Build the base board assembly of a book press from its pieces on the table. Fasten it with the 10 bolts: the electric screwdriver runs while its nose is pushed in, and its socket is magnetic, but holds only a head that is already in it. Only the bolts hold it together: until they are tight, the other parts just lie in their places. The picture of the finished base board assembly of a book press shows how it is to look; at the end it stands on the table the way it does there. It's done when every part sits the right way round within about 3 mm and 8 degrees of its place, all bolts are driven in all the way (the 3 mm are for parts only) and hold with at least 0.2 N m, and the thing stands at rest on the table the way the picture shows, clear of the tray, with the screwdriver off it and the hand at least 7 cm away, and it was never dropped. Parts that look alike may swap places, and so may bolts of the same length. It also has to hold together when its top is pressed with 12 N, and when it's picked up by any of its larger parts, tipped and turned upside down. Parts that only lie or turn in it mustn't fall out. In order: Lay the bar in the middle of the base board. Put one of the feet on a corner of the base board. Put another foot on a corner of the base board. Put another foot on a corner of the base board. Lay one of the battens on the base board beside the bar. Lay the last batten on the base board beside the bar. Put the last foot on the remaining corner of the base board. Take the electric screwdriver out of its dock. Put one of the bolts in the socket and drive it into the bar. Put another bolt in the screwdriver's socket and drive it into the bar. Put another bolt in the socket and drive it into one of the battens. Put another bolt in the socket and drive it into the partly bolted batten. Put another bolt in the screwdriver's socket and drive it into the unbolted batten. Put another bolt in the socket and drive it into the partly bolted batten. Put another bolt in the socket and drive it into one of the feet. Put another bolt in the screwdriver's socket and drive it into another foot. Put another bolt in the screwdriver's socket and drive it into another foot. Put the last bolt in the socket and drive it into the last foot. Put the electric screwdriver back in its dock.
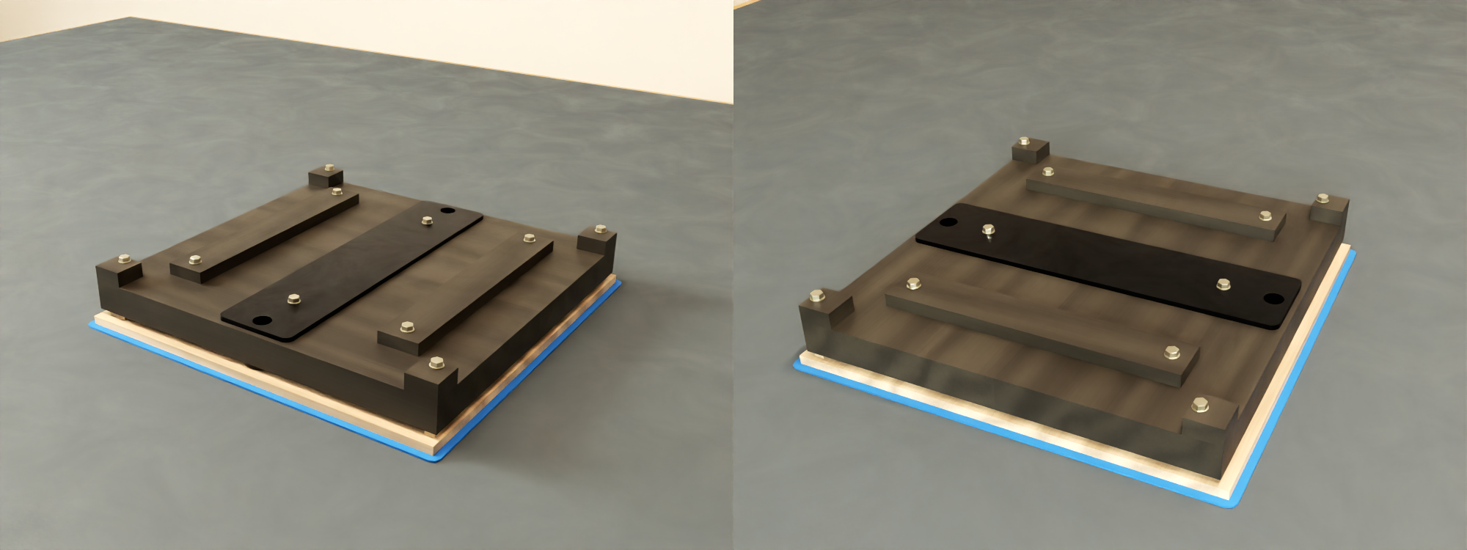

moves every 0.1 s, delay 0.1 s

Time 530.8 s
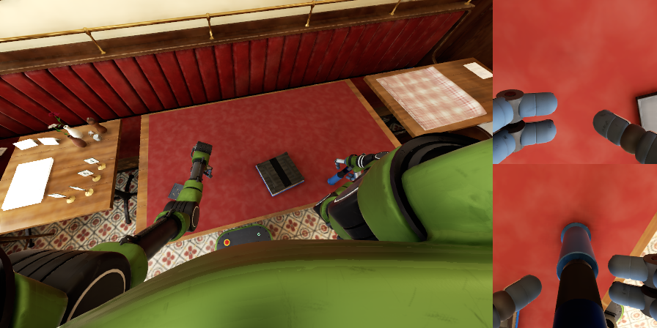C564 R637713340501600500570499428049t500467630i512532630m488532631e581651275 L440730336501600501442501419026t500522630i512479630m488479630e448648268

R496507496
R498507497
R499505498
Rt500502500i500498501m500498500
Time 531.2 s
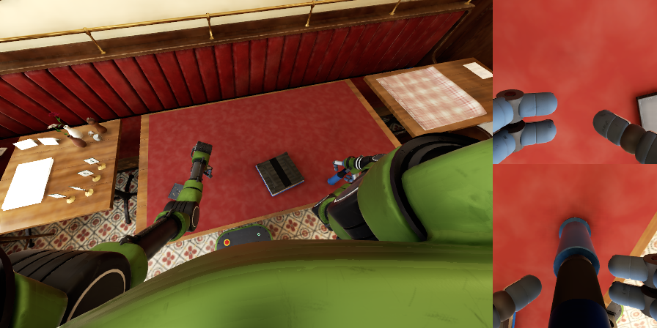C564 R636716339501600499570499428049t500467630i512532630m488532631e579651274 L440730336501600501442501419026t500522630i512479630m488479630e448648268

Rt500511500i500489501m500489500
Rt500512500i500488500m500488500
Rt500513500i500487500m500488500
Rt500502499i500498499m500498499
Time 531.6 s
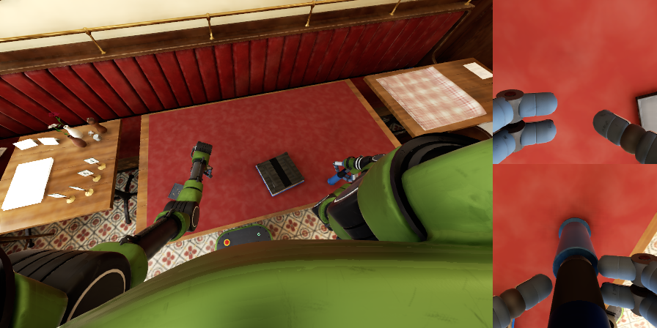C564 R636716339501600499570499428030t500476630i512523631m488523631e580651274 L440730336501600501442501419026t500522630i512479630m488479630e449648268

Rt500508495i500493497m500494497
Rt500515490i500488494m500489494
Rt500521485i500483491m500484492
Rt500520487
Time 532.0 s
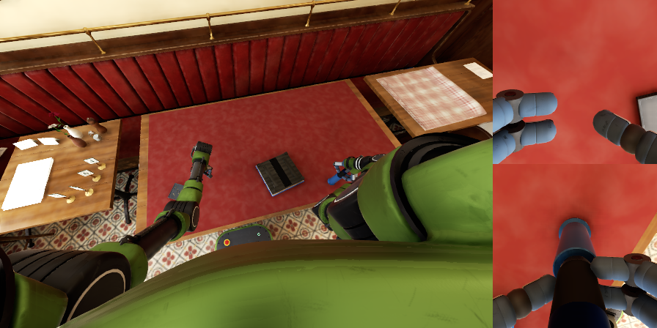C564 R636716339501600499570499428021t500481628i512519630m488518629e579651274 L440730336501600501442501419026t500522630i512479630m488479630e449648268

Rt500520487i500483492m500486493
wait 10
R499496499
R500489499
R500478499
R500465499501500500500i500483491
R500456498
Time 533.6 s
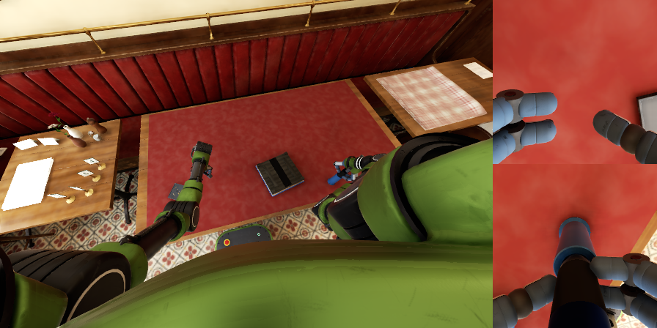C564 R636714339501600499570499428020t500482628i512519630m488518629e579651274 L440730336501600501442501419026t500522630i512479630m488479630e448648267

R500452498
R500452499
R500452499
R500454499
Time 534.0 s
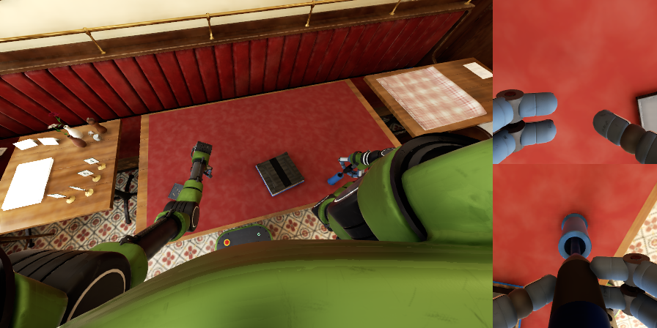C564 R636701339501600500570499428020t500482628i512519630m488517629e579651274 L440730336501600501442501419026t500522630i512479630m488479630e448648268

R500456499
R500464499501500500500
R500476498
hold
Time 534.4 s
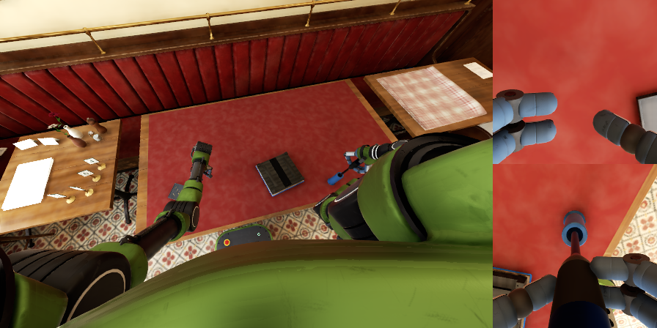C564 R636688339501600500570500428020t500482628i512519630m488517629e581651275 L440730336501600501442501419026t500522630i512479630m488479630e448648267

hold
R499497499
hold
hold
hold
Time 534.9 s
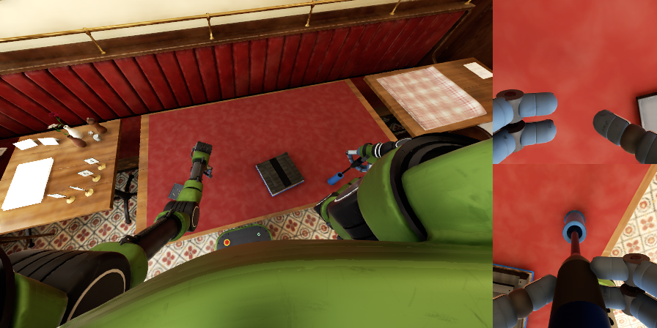C564 R636685339501600501570500428020t500482628i512519630m488517629e581650275 L440730336501600501442501419026t500522630i512479630m488479630e448648267

hold
hold
hold
hold
hold
hold
hold
hold
hold
hold
hold
hold
hold
hold
hold
hold
hold
hold
hold
hold
hold
hold
hold
hold
hold
hold
hold
hold
hold
hold
hold
hold
hold
hold
hold
hold
hold
hold
hold
hold
hold
hold
hold
hold
hold
hold
hold
hold
hold
hold
hold
hold
hold
hold
Rm500485492
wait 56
R495499500501497499500 L498499498502497500500t500495500i500505501m500504501
R483500504502490495500 L494500495506491501500
R467502508505481491500 L490501492511482502500t500495500i500505500m500505500
R450504513507472487500 L485502488517473504500t500495500i500506500m500505500
